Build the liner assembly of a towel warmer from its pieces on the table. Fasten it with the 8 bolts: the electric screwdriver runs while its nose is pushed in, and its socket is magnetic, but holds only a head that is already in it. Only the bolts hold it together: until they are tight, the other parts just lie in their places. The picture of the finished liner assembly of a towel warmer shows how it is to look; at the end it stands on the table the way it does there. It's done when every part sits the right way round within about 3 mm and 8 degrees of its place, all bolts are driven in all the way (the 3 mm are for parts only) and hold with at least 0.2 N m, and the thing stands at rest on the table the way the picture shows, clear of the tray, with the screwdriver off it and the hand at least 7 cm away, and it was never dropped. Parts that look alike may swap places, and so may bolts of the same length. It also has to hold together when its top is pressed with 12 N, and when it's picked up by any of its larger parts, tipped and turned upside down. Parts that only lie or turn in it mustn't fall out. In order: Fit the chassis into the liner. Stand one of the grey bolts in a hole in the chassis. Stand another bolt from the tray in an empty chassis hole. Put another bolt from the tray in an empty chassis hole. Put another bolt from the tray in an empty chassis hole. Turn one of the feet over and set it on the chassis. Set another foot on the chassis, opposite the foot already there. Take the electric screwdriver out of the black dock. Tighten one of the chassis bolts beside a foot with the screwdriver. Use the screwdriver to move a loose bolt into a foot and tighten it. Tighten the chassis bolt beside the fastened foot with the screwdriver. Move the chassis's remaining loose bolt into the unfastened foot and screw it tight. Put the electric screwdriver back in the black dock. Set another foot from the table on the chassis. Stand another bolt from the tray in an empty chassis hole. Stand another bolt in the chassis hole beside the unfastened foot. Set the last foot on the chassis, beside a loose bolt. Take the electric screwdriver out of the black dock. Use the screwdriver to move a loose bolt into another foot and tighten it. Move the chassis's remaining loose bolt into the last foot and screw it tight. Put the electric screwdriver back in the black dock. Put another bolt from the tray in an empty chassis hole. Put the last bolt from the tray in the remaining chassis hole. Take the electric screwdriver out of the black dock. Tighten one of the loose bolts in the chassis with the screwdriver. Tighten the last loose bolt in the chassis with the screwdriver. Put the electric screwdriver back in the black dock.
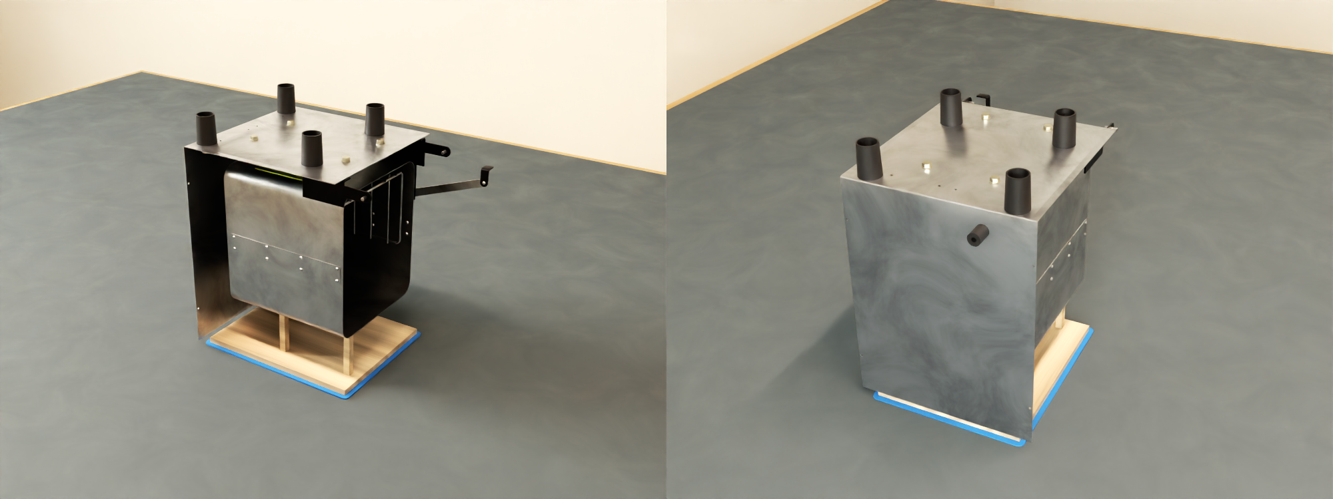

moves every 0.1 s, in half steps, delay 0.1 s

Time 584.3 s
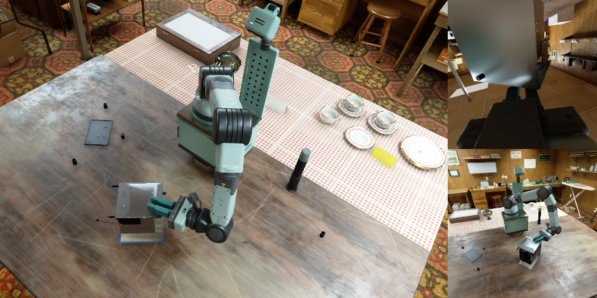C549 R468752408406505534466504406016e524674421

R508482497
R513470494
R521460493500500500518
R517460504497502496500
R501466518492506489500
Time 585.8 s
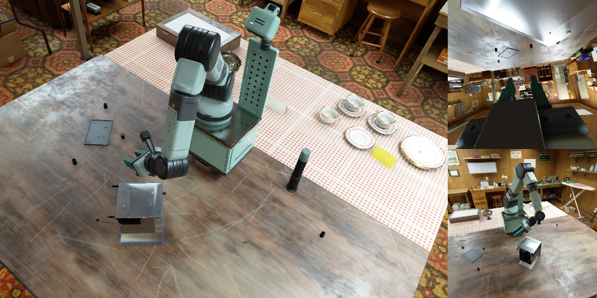C549 R448739444443561555433504426034e499636450

R463502589472528476500
R463502592470530478500
R467504590469528480500
R467508590469528480500
R471516589469528480500
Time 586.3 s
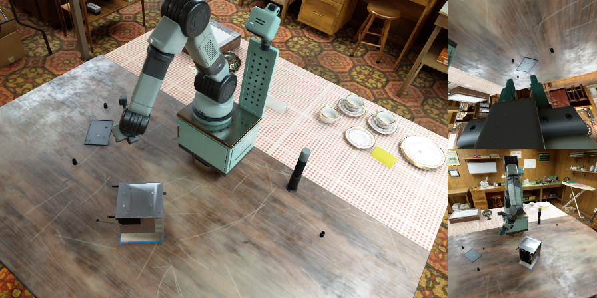C549 R438740469473585546416503445034e489625473

R473524589467528481500
R472532585467526485500
R476542582466526487500
R481550578466524489500
R483558577465522493500
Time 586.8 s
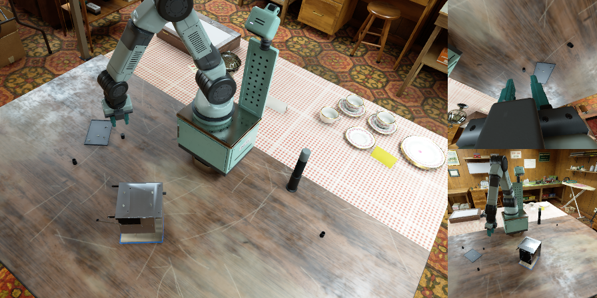C549 R430749492497598520405503467034e478624490

R486564569463518497500
R489570564464518499500
R490570556465516499500
R490572556465516499500
R491576558464516499500
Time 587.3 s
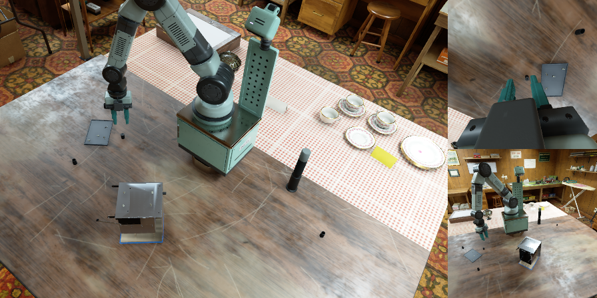C549 R426768510501599487401499484034e461633518

R491574558464514499500
R490570556463514497500
R491562550467514497500
R494554541473512498500
R497544523484506498500
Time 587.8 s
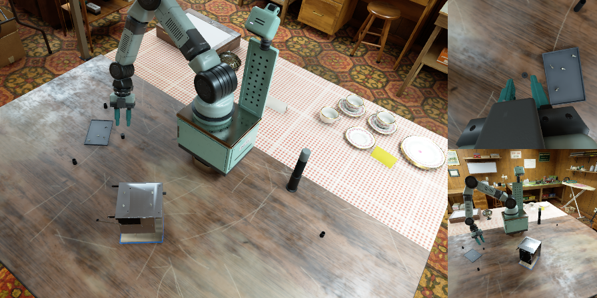C549 R423787524500590456400499498034e457659560

R498534510490504498500e498542527
R498520502
R502510498
hold
hold
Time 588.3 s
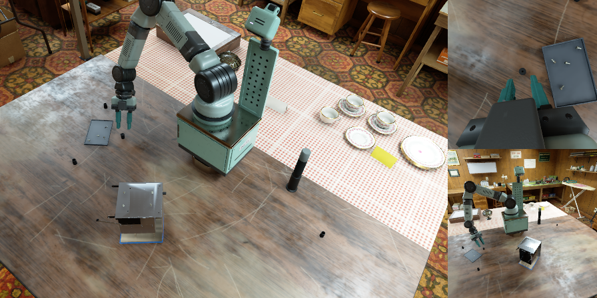C549 R423793526500587450400500501034e458669568

hold
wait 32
R500500500500500500494
R497506496
R497516490500500500490
R496524484
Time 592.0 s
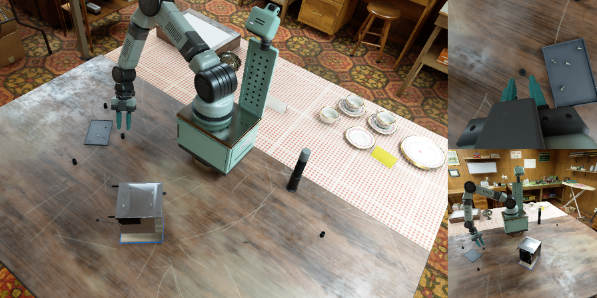C549 R423794525500587450400500501024e457670568

R496526484
R498522486
R499514492
R501506496
R500502498
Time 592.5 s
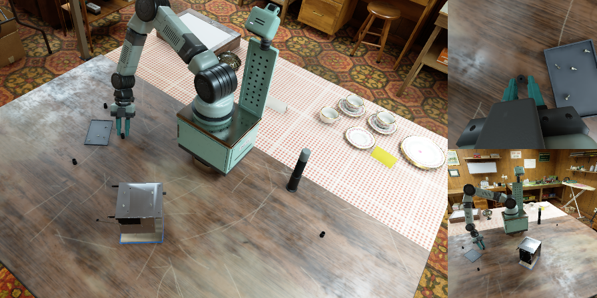C549 R422799522500587450400500501024e454675567

hold
R500500500500500500476
hold
hold
hold
